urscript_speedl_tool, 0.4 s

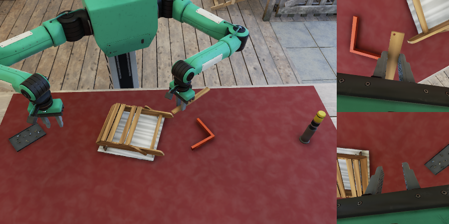R -439 883 665, 0 100 1, -100 1 -9, 38. L 63 958 827, 0 100 1, -66 -1 75, 21. Base. Camera 1136, 1 77 64, 100 -1 0

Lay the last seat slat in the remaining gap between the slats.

speedl(in_tool([0.000, 0.000, 0.000, 0.00, 0.00, 0.00]), a=5) # right
rq_move(168) # right
speedl(in_tool([0.209, 0.093, 0.014, 0.01, 0.00, -0.50]), a=5) # left
rq_move(215) # left
set_base([0.000, 0.000, 0.000])
